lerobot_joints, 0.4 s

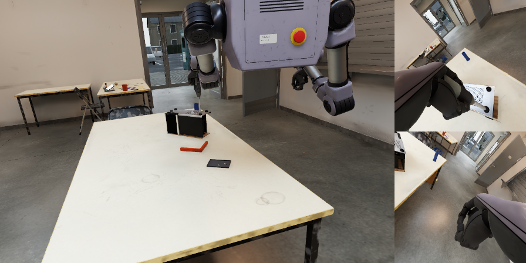R joints 8 17 123 15 -92 9, 482 -330 312, 0 0 -100, 100 0 0, 0, tips 16 41 108, 21 51 108, 5 44 69, -11 41 61, -27 38 56. L joints 47 -9 60 -15 -69 11, 726 197 322, 4 1 -100, -99 -11 -4, 24, tips 15 -21 124, 22 -62 125, 5 -58 125, -12 -43 56, -28 -40 51. Torso joints 589. Base. Camera -836 296 591, 94 -5 -33, -7 -99 -7
{"right_j1.pos": 7.6, "right_j2.pos": 17.4, "right_j3.pos": 122.9, "right_j4.pos": 15.2, "right_j5.pos": -92.2, "right_j6.pos": 9.2, "right_grip.pos": 0, "right_thumb_x.pos": 16.2, "right_thumb_y.pos": 41.1, "right_thumb_z.pos": 107.6, "right_index_x.pos": 21.2, "right_index_y.pos": 50.7, "right_index_z.pos": 108.2, "right_middle_x.pos": 5.0, "right_middle_y.pos": 44.1, "right_middle_z.pos": 68.7, "right_ring_x.pos": -11.5, "right_ring_y.pos": 41.0, "right_ring_z.pos": 60.9, "right_little_x.pos": -27.3, "right_little_y.pos": 38.3, "right_little_z.pos": 55.7, "left_j1.pos": 46.9, "left_j2.pos": -9.5, "left_j3.pos": 60.3, "left_j4.pos": -14.5, "left_j5.pos": -69.1, "left_j6.pos": 11.1, "left_grip.pos": 25, "left_thumb_x.pos": 15.0, "left_thumb_y.pos": -20.7, "left_thumb_z.pos": 124.0, "left_index_x.pos": 21.8, "left_index_y.pos": -61.6, "left_index_z.pos": 125.1, "left_middle_x.pos": 5.0, "left_middle_y.pos": -58.3, "left_middle_z.pos": 125.3, "left_ring_x.pos": -11.8, "left_ring_y.pos": -42.9, "left_ring_z.pos": 55.6, "left_little_x.pos": -27.8, "left_little_y.pos": -40.2, "left_little_z.pos": 51.2, "t1.pos": 589.3, "forward.pos": 0.0, "left.pos": 0.0, "turn_left.pos": 0.0}

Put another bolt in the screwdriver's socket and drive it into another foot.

{"right_j1.pos": 7.6, "right_j2.pos": 17.4, "right_j3.pos": 122.8, "right_j4.pos": 15.1, "right_j5.pos": -92.2, "right_j6.pos": 9.2, "right_grip.pos": 0, "right_thumb_x.pos": 16.7, "right_thumb_y.pos": 41.9, "right_thumb_z.pos": 107.2, "right_index_x.pos": 21.2, "right_index_y.pos": 49.6, "right_index_z.pos": 107.8, "right_middle_x.pos": 5.0, "right_middle_y.pos": 44.1, "right_middle_z.pos": 67.9, "right_ring_x.pos": -11.6, "right_ring_y.pos": 40.9, "right_ring_z.pos": 60.6, "right_little_x.pos": -27.3, "right_little_y.pos": 38.2, "right_little_z.pos": 55.8, "left_j1.pos": 46.6, "left_j2.pos": -9.4, "left_j3.pos": 60.2, "left_j4.pos": -14.4, "left_j5.pos": -68.7, "left_j6.pos": 11.2, "left_grip.pos": 10, "left_thumb_x.pos": 20.2, "left_thumb_y.pos": -61.7, "left_thumb_z.pos": 108.0, "left_index_x.pos": 19.7, "left_index_y.pos": -39.3, "left_index_z.pos": 115.1, "left_middle_x.pos": 5.0, "left_middle_y.pos": -42.8, "left_middle_z.pos": 116.3, "left_ring_x.pos": -11.7, "left_ring_y.pos": -42.9, "left_ring_z.pos": 55.5, "left_little_x.pos": -27.4, "left_little_y.pos": -39.8, "left_little_z.pos": 51.4, "t1.pos": 589.4, "forward.pos": 0.0, "left.pos": 0.1, "turn_left.pos": 0.0}
